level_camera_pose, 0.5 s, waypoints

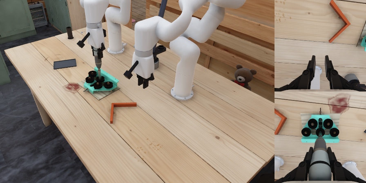R -214 597 1098, 0 100 0, -70 0 72, 36. L 28 620 864, 0 100 0, -69 0 72, 24. Camera 810, 0 62 79, 100 0 0
R447649524500600500430500572036 L507655466500600500431500572024

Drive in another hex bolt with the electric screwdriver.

R453644518512598487431517571000
